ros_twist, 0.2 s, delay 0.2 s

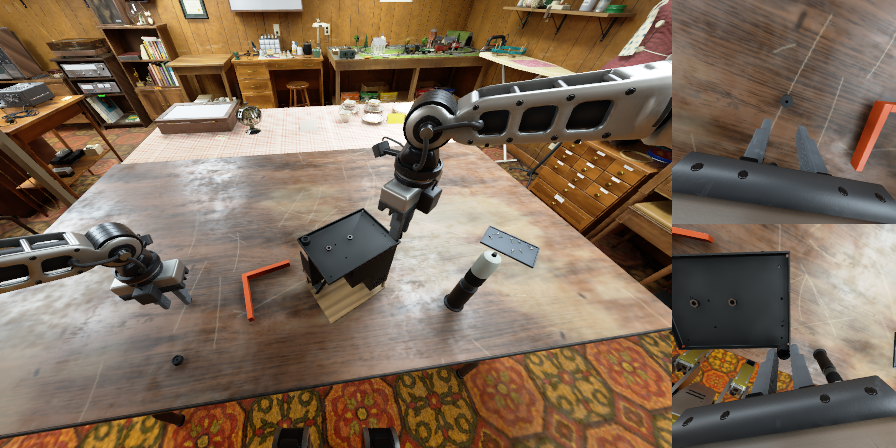R 422 -125 235, -1 0 -100, 71 -71 0, 18. L 358 376 56, -1 1 -100, 26 -97 -1, 34. Base. Head 0 46. Camera 121 0 561, 70 0 -72, 0 -100 0

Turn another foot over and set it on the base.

right_twist: {linear: {x: 0.002, y: 0.005, z: -0.008}, angular: {x: 0.00, y: 0.00, z: 0.00}}
right_gripper: {position: 0.012}
left_twist: {linear: {x: 0.008, y: 0.002, z: -0.008}, angular: {x: 0.00, y: 0.00, z: 0.00}}
left_gripper: {position: 0.034}
cmd_vel: {linear: {x: 0.000, y: 0.000}, angular: {z: 0.00}}
head: {pan: 0.00, tilt: 0.00}
